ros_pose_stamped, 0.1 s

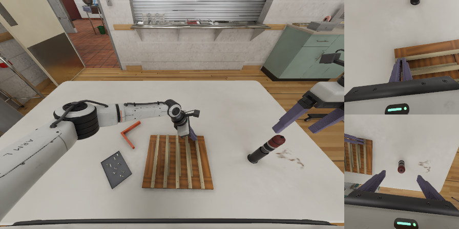R 369 -414 275, 0 0 -100, 0 -100 0, 114. L 481 -124 31, -1 -48 -88, -100 2 0, 6. Base. Head 0 48. Camera 149 0 591, 67 0 -74, 0 -100 0
right_pose: {position: {x: 0.3690, y: -0.4139, z: 0.2752}, orientation: {x: -1.000, y: 0.001, z: -0.002, w: 0.000}}
right_gripper: {position: 0.1137}
left_pose: {position: {x: 0.4810, y: -0.1236, z: 0.0308}, orientation: {x: 0.677, y: -0.692, z: 0.173, w: 0.179}}
left_gripper: {position: 0.0060}
base: {forward: 0.0000, left: 0.0000, turn_left: 0.000}
head: {pan: -0.001, tilt: 0.838}

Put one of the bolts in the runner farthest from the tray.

left_pose: {position: {x: 0.4809, y: -0.1236, z: 0.0283}, orientation: {x: 0.677, y: -0.693, z: 0.174, w: 0.178}}
left_gripper: {position: 0.0001}
